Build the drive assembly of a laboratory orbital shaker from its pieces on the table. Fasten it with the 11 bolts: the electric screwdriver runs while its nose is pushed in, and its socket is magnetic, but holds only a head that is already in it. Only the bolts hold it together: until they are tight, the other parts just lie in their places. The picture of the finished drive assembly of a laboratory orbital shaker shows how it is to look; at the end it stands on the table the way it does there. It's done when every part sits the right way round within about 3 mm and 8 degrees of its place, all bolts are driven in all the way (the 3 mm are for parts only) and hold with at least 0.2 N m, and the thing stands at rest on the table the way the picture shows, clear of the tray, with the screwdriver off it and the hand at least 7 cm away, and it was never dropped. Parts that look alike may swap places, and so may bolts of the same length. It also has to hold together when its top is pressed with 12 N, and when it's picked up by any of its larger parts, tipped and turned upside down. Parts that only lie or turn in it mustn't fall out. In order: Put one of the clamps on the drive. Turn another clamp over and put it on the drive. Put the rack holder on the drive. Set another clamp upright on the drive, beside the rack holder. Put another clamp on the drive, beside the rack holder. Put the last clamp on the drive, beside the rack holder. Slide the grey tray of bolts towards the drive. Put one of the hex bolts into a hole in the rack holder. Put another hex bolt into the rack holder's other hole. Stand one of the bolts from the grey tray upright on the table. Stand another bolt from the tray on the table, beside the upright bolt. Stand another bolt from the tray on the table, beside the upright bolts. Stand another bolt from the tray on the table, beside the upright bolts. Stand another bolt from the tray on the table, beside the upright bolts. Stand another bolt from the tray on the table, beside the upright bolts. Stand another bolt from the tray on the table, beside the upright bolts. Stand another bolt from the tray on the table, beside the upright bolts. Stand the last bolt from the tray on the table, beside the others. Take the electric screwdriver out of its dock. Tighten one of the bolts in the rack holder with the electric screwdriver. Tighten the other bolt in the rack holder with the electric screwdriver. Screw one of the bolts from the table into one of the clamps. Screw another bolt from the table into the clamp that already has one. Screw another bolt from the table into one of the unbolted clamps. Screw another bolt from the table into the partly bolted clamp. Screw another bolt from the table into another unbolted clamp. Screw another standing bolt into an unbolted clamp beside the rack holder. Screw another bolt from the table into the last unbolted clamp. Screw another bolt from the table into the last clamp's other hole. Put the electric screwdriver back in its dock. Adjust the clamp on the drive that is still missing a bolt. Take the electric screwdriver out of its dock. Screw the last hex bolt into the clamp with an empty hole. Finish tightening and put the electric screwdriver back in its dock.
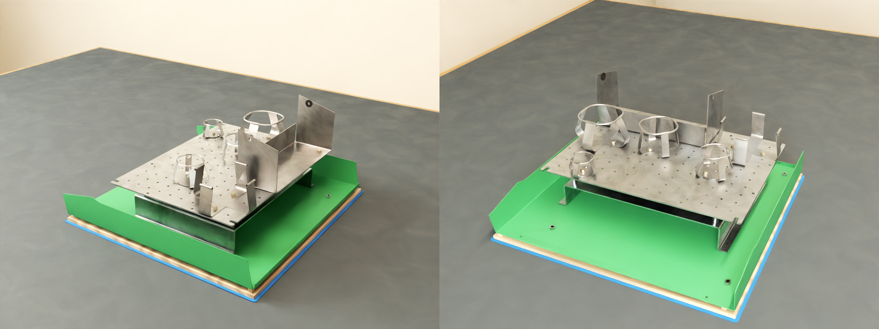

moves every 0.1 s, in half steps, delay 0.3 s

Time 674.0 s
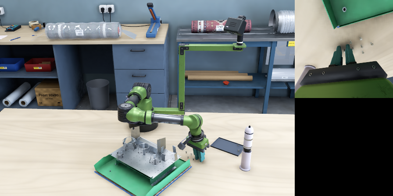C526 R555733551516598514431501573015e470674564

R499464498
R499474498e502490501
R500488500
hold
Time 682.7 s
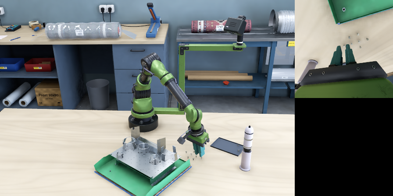C526 R554725551516598514432501573015e501624588

R548500521494562513500
R551498524494568515500
R551498526495570517500
R551500526497570518500
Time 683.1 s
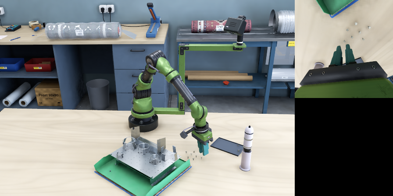C526 R561726554513599506455500589015e506622592

R551500526501572519500
R551500526504572518500
R549500528504570518500e544534497
R549500532506570516500e532538482
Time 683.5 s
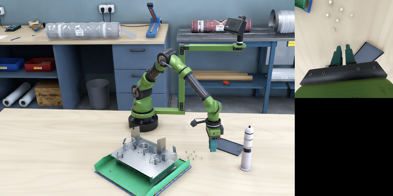C526 R572725559502600500505500600015e520622599

R551500532508570515500e530544479
R554502531511570513500e534548480
R556502532513570512500e531552477
R555502533516570510500
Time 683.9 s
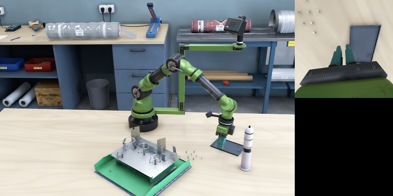C526 R582725566490599506555500584015e530629600

R555500533516570509500
R559498536515570504500e516538488
R555498533516566502500
R547502527514558502500
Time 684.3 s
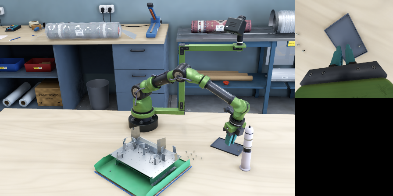C526 R594726573488597522589501545015e537640596

R534512520510542501500
R520524510506524500500
R508524502502510499500
hold
